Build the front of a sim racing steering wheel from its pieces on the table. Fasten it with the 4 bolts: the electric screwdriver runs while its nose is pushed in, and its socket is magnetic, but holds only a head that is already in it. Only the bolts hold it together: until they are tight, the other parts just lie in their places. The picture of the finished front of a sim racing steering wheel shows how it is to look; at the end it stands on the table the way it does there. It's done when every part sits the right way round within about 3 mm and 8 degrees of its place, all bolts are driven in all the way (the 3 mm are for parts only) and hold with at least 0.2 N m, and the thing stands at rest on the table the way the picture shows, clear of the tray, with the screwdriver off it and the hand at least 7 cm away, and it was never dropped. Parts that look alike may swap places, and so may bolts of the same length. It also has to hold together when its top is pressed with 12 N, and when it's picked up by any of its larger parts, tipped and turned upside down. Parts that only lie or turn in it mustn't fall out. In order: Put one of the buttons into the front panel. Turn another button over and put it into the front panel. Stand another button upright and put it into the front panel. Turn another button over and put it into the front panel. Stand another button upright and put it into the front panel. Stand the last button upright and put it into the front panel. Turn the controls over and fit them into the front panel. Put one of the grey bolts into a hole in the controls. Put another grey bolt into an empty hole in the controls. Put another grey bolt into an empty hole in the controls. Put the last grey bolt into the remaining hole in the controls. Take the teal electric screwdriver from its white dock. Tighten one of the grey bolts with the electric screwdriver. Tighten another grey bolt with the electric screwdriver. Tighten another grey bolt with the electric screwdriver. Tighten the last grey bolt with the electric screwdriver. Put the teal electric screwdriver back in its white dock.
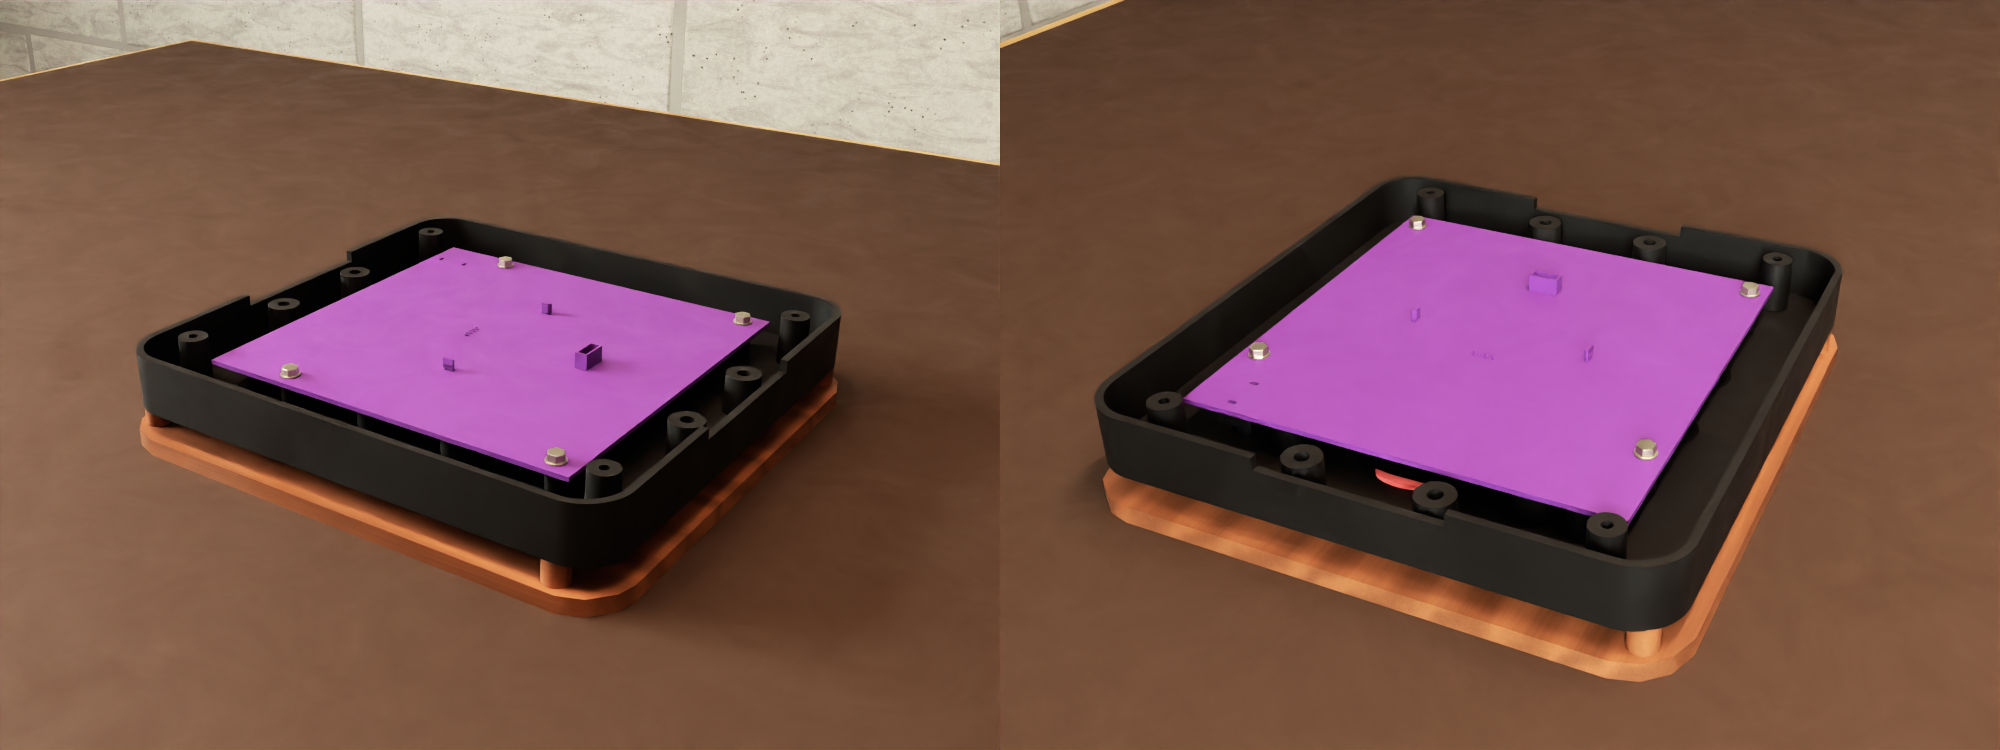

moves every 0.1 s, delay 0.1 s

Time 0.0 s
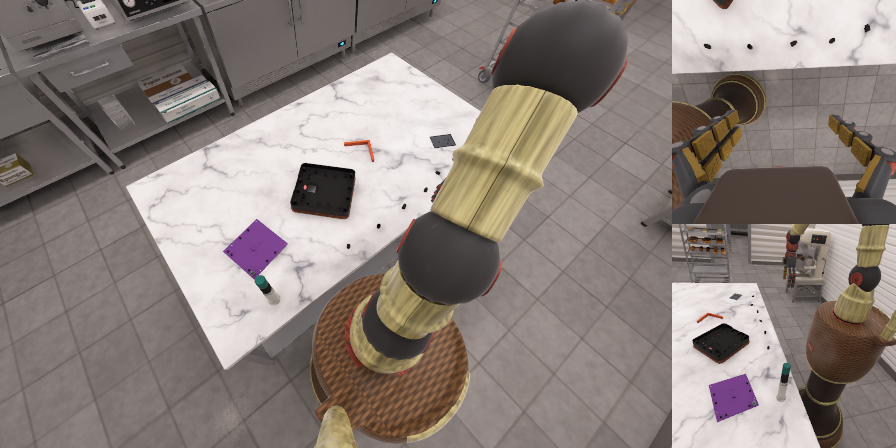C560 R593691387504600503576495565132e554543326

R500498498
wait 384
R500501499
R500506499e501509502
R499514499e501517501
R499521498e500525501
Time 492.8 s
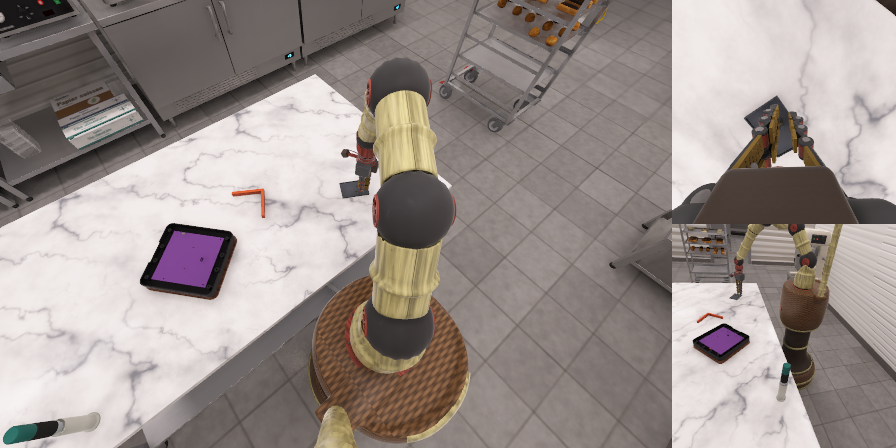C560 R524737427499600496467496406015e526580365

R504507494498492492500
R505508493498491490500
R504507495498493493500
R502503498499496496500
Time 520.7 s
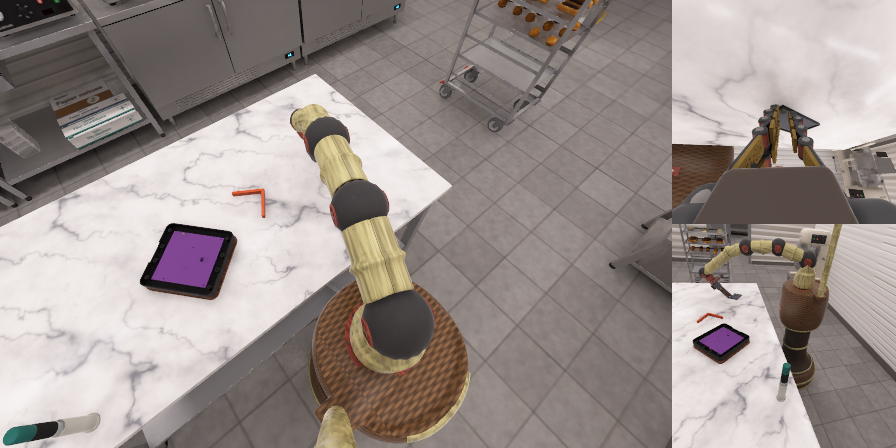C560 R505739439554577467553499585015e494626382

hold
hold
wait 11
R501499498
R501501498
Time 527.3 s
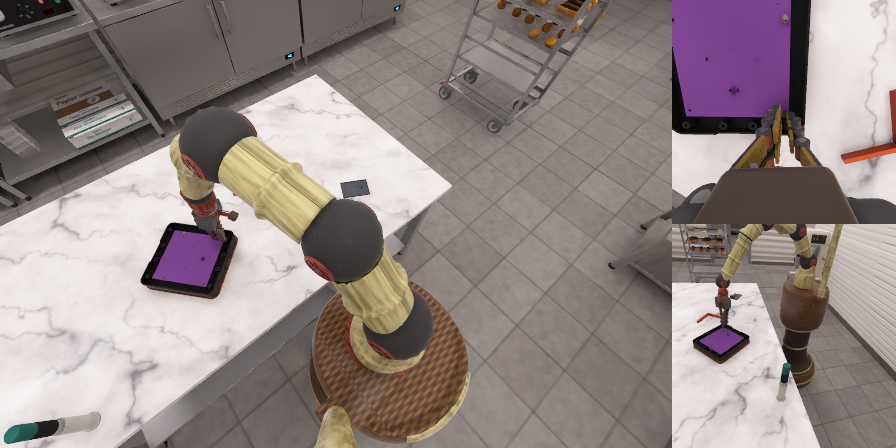C560 R398731370488599505507496600008e458577331

hold
hold
hold
hold
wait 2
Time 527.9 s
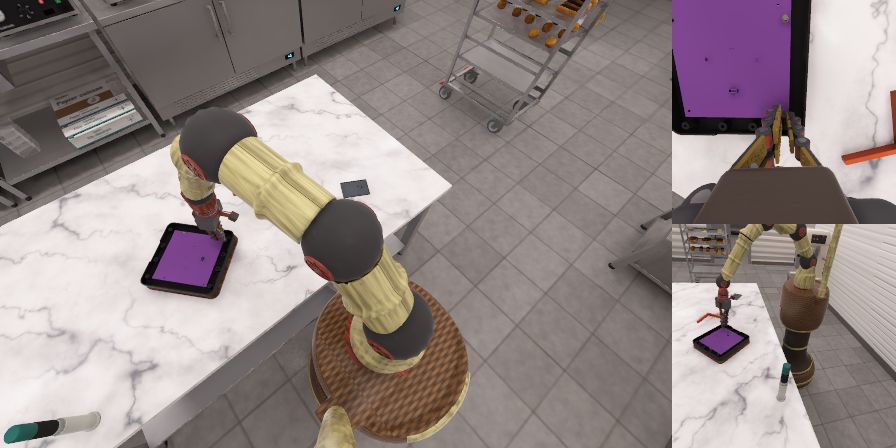C560 R397731370488599505508496600008e458577331

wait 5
R501500500
R500502501
R500503501
R501502500
R502501499
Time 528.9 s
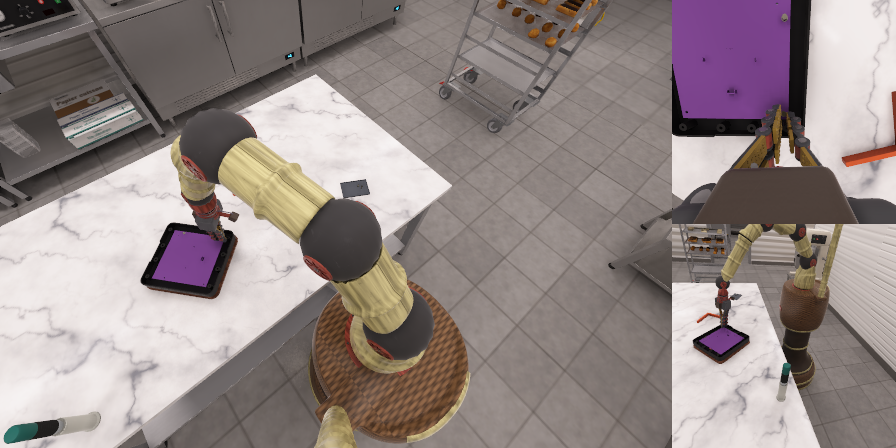C560 R397732370488599505508496600008e458578331

R503501499
R501498500
R502498500
R501498500
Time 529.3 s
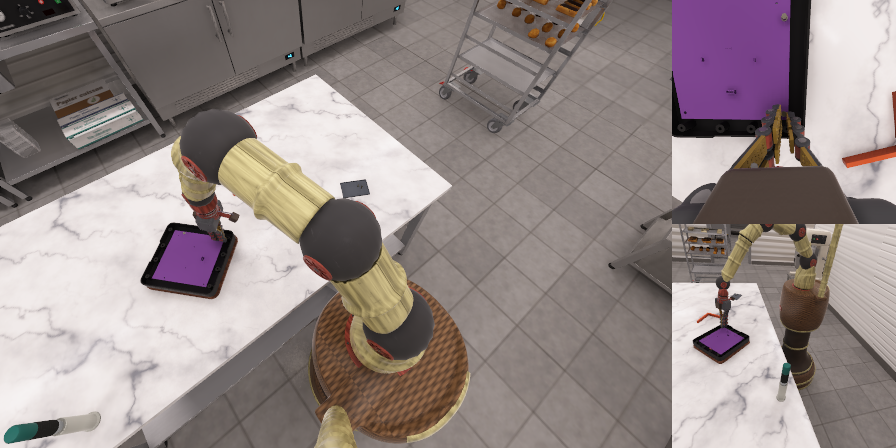C560 R397733370488599505508496600008e458578332

hold
hold
hold
hold
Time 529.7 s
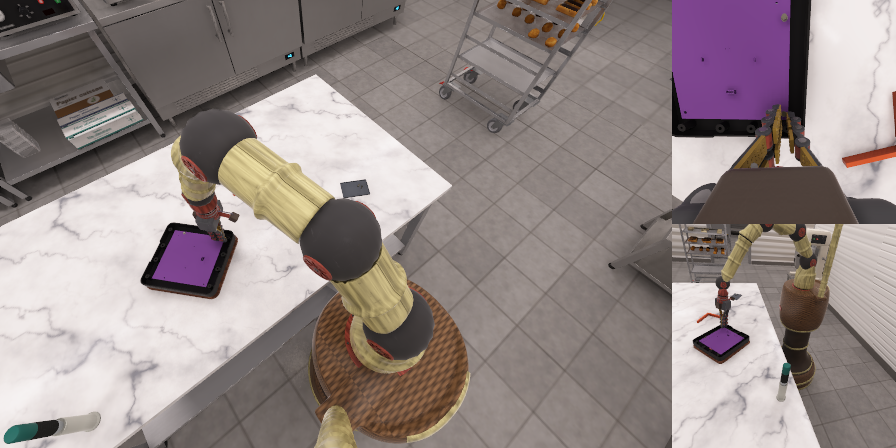C560 R397733370488599505508496600008e458578331

hold
R502498499
R502499499
R502499500
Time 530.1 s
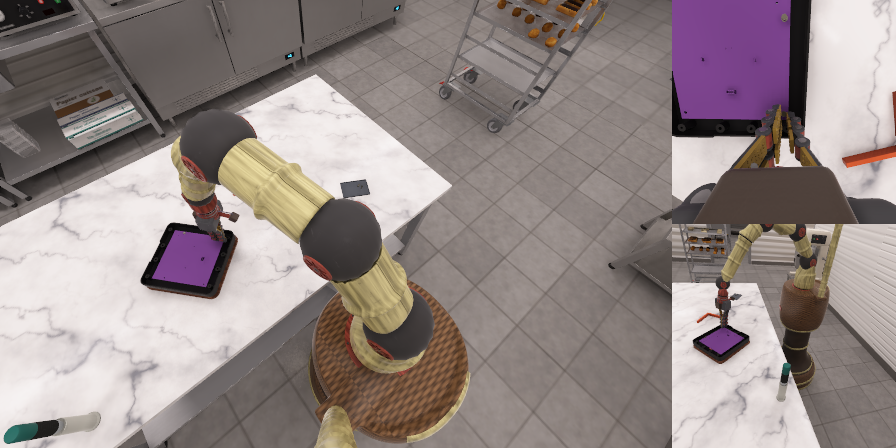C560 R397733370488599505508496600008e458578331

R502500501
R501499501
R500500500
hold
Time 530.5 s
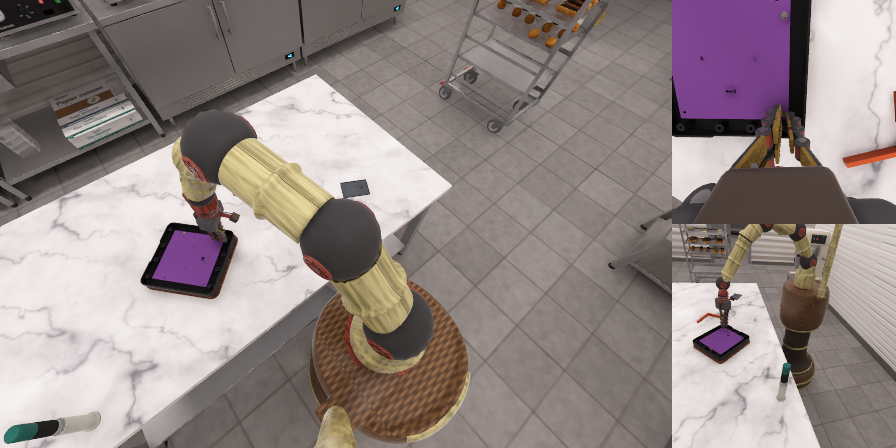C560 R398733370488599505508496600008e458579332

R501499499
R501499499
hold
R501499500
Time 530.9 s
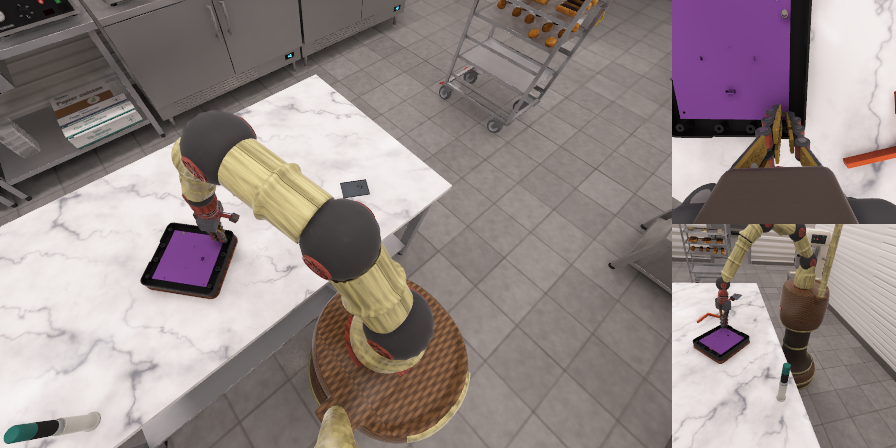C560 R397734370488599505508496600008e457579332

R501499500
hold
R501499500
R501499500
